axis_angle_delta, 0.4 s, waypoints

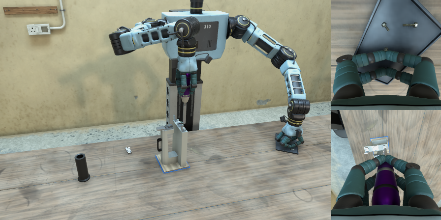R 522 -187 349, 0 1 -100, 100 0 0, 0, tips 20 -6 129, 19 5 131, -19 10 129, -19 -11 130. L 489 345 -6, -2 0 -100, 1 100 0, 0, tips 19 5 108, 19 -5 107, -19 -6 107, -19 6 107. Base. Camera 1327 -441 709, -87 19 -46, 22 98 0

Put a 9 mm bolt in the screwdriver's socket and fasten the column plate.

right position: 0.1 0.1 0.1; rotation: -0.94 0.22 -0.24 0.1; thumb: -0.1 0.8 -0.3; index: 0.0 -1.5 -0.8; middle: 0.0 -1.2 -0.5; ring: 0.0 1.4 -0.6
left position: -0.1 0.1 1.1; rotation: -0.16 0.73 -0.66 0.2; gripper: 0.1; thumb: 0.0 -0.1 -0.1; index: 0.0 0.3 -0.2; middle: 0.0 0.2 -0.1; ring: 0.0 -0.2 -0.1
base: 0.0 0.0 0.0
